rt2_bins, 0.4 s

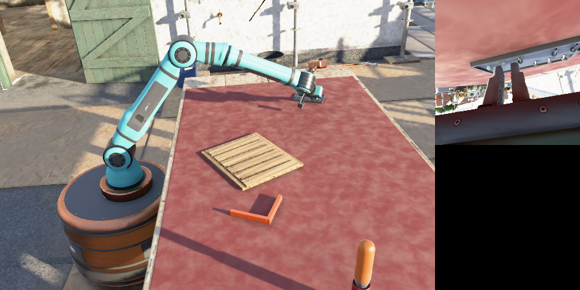R 1027 167 22, 36 68 -63, -89 46 -1, 12. Base. Camera 610 -1668 832, -4 87 -49, 100 0 -8

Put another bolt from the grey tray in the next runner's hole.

0 129 128 126 128 128 128 228 128 128 128
